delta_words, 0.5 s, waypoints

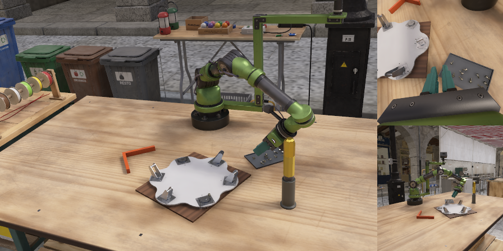R 177 708 1157, -56 73 39, 57 0 82, 14. Camera 783, -5 45 89, 100 10 0

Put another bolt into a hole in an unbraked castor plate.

R right 49 down 39 away 40 tipaway 6 ccw 29 tipleft 15
